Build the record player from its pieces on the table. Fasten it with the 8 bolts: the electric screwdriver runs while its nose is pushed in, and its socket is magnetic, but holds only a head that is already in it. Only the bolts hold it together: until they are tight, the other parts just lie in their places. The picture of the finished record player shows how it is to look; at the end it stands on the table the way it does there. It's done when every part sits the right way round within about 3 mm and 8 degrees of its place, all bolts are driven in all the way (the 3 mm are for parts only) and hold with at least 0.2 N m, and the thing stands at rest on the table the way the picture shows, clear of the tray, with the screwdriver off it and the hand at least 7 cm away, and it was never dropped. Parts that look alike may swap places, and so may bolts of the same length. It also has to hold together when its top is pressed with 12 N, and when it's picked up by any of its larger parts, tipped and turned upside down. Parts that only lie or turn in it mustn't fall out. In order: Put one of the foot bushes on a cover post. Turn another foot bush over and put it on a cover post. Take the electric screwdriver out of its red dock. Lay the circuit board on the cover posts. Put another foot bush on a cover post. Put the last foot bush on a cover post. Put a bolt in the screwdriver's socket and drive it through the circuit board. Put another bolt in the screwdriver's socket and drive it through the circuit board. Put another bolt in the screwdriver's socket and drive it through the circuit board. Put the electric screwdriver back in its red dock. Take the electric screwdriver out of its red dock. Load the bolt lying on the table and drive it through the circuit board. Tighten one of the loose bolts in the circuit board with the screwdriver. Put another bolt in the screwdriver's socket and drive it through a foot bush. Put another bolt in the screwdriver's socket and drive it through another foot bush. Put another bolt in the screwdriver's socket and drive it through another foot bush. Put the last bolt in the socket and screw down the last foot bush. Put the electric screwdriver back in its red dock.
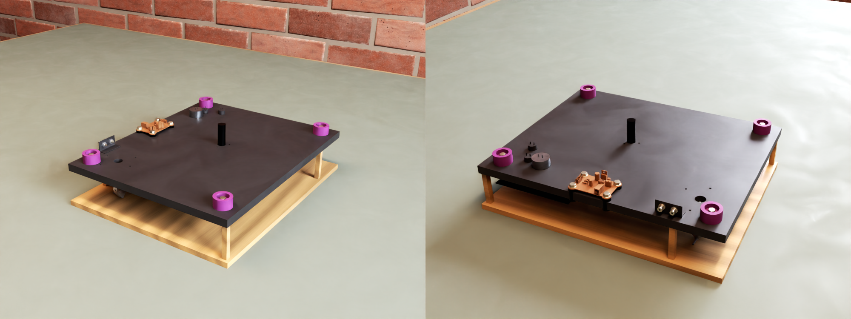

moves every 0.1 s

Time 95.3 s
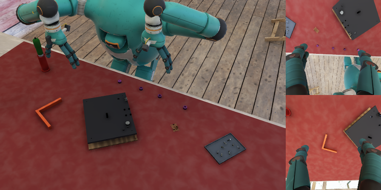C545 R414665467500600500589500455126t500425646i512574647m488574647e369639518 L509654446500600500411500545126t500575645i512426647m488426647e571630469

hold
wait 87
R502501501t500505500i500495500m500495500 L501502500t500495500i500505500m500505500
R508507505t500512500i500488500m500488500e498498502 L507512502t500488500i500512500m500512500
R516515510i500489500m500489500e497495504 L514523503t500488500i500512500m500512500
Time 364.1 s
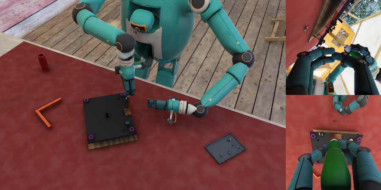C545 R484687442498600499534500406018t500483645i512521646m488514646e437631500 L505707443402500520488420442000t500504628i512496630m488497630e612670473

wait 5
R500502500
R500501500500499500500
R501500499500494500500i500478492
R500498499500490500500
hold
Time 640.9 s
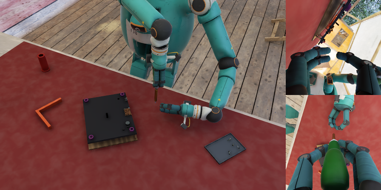C545 R512669437497600502517502402019t500482645i512519646m488516646e478602500 L520707436402500520488419442012t500515630i512486631m488486631e605691492

R460503495499481499500 L522502494491501497500t500496498i500503499m500503498
R454510494499478500500e463495498 L528503491483501493500t500493496i500505497m500505497
R453514493499478500500 L533505488475503489500t500492495i500506496m500507496
R459515494499481500500 L536505486469505487500t500494497i500505498
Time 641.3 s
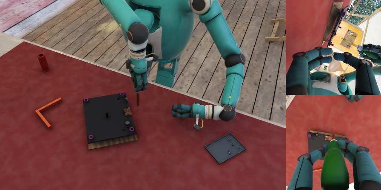C545 R492674434498600499547500412019t500482645i512519646m488516646e461599499 L533709432404519521475408470000t500508626i512491628m488491628e611685490

R470521496500485500500 L535508486468507486500m500504499
R482518497500491501500e489507498 L533506486468510486500t500498500i500502500
R493514499500496501500 L532505485468512486500t500505504i500497503m500497503
R499510500 L533505485469514485500m500496503
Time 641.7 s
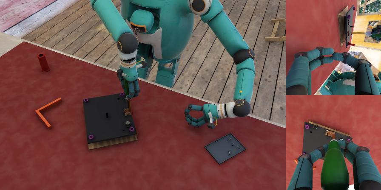C545 R486682433497600499558501418019t500482645i512519646m488516646e455604498 L548713425414548518455413521000t500508627i512492629m488492629e619677486

R501503501 L532503485471516485500
R500501501 L532505487473518485500
L532506487474520485500
L532506486475521484500
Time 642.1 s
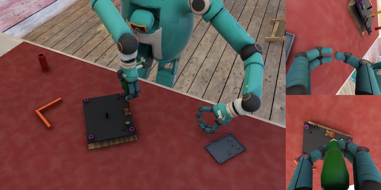C545 R486683433497600499558501418019t500482645i512519646m488516646e455604498 L563716419433573515452443566004t500511629i512490630m488490630e623668482

L532506487477523484500
L531506487479525483500
L532507486480526483500
L532507486482527483500e500488492
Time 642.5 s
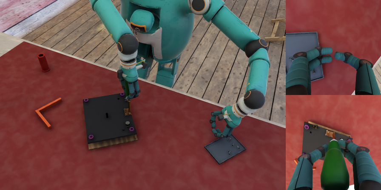C545 R486683433497600499558501418019t500482645i512519646m488516646e455604498 L578719412459591509474479594004t500511629i512490630m488490630e625660478

L531507486485528482500
L530507486487529481500
L531507487490529481500
L529506489492526483500
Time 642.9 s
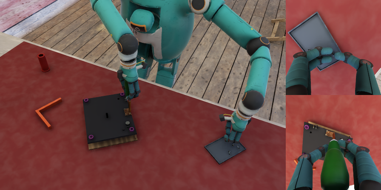C545 R486683433497600499558501418019t500482645i512519646m488516646e455604498 L593722406489599503514499599004t500511629i512490630m488490630e624655475

L523505491494521486500
L515503494497515491500
L507501496499507496500
hold
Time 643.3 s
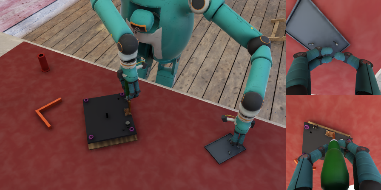C545 R486683433497600499558501418019t500482645i512519646m488516646e455604498 L599724404500600500532500595004t500511629i512490630m488490630e624653473

hold
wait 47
R501500500
R502501501
R502502501
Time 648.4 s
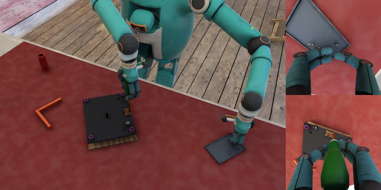C545 R486683433497600499558501418019t500482645i512519646m488516646e455604498 L598724404500600500532500595004t500511629i512490630m488490630e624653473

R501501500
R500502500
R500502500
hold
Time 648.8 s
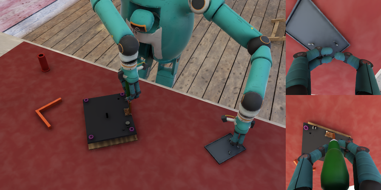C545 R486684433497600499558501418019t500482645i512519646m488516646e455605498 L598724404500600500532500595004t500511629i512490630m488490630e624653473

hold
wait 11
R500501500
R500502500
R500503500
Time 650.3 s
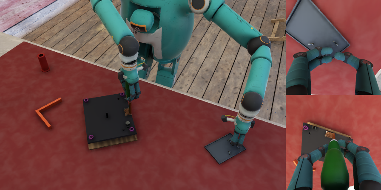C545 R486685433497600499558501418019t500482645i512519646m488516646e455606498 L598724404500600500532500595004t500511629i512490630m488490630e624653473

R500503500
hold
Rm500485494
hold
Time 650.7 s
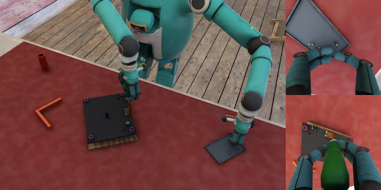C545 R486686433497600499558501418019t500482645i512519646m488516646e455606498 L599724404500600500532500595004t500511629i512490630m488490630e624653473

hold
hold
R500501500
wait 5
R500500500i500480491
R500498500
hold
R500500500
R501501500
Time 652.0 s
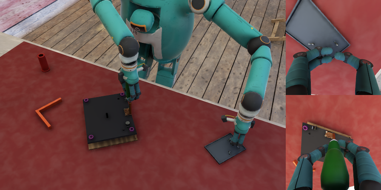C545 R486686433497600499558501418019t500482645i512519646m488516646e455606498 L598724404500600500532500595004t500511629i512490630m488490630e624653473

hold
hold
hold
hold
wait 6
